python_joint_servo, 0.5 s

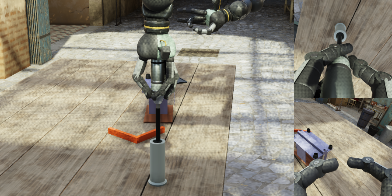R joints 2 84 -74 128 39 9 113, 394 -224 283, 75 62 -23, 66 -66 36, 12, tips 0 -16 129, 23 102 129, 0 14 131, -23 103 129. L joints 99 87 -116 100 -72 -3 -57, 398 543 242, 3 0 -100, 94 34 3, 24, tips 0 15 144, 23 6 143, 0 -27 148, -23 6 143. Torso joints 885. Camera 193 1647 568, 19 -94 -29, -98 -20 -1
right.servo_j([0.036, 1.473, -1.288, 2.229, 0.685, 0.160, 1.964])
right.gripper.move(0.012)
right.move_thumb(0.000, -0.016, 0.129)
right.move_index(0.023, 0.102, 0.129)
right.move_middle(0.000, 0.014, 0.131)
right.move_ring(-0.023, 0.103, 0.129)
left.servo_j([1.733, 1.513, -2.022, 1.753, -1.253, -0.052, -0.991])
left.gripper.move(0.024)
left.move_thumb(0.000, 0.015, 0.144)
left.move_index(0.023, 0.006, 0.143)
left.move_middle(0.000, -0.027, 0.148)
left.move_ring(-0.023, 0.006, 0.143)
torso.move(0.885)

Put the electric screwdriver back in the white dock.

right.servo_j([0.036, 1.473, -1.289, 2.228, 0.686, 0.160, 1.964])
right.move_middle(0.000, 0.015, 0.131)
left.servo_j([1.572, 1.429, -2.086, 1.670, -1.032, -0.056, -0.995])
left.gripper.move(0.009)
left.move_thumb(0.000, -0.002, 0.136)
left.move_index(0.023, 0.005, 0.143)
left.move_middle(0.000, 0.001, 0.138)
left.move_ring(-0.023, 0.005, 0.143)
